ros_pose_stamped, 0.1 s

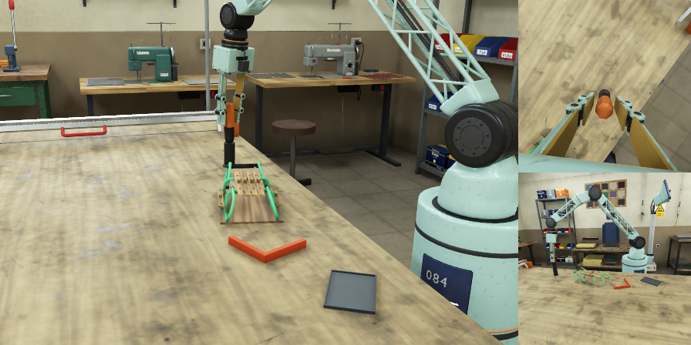R 55 -891 178, 2 -11 -99, -100 -6 -1, 52. Base. Camera 1208 527 547, -64 -70 -30, -74 67 1
pose: {position: {x: 0.0552, y: -0.8909, z: 0.1784}, orientation: {x: 0.726, y: -0.685, z: 0.046, w: 0.034}}
gripper: {position: 0.0520}
base: {forward: 0.0000, left: 0.0000, turn_left: 0.000}

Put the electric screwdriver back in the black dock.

pose: {position: {x: 0.0552, y: -0.8909, z: 0.1935}, orientation: {x: 0.726, y: -0.685, z: 0.046, w: 0.034}}
